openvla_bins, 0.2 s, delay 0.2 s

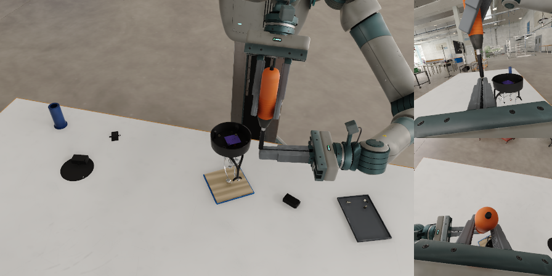R 128 -57 784, -14 98 16, -97 -17 19, 36. L 141 36 886, -100 -4 7, 8 -68 73, 3. Base. Camera 1626, -1 -73 -68

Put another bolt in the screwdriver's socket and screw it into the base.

128 128 128 128 128 128 53 128 128 128 128 128 128 11 128 128 128
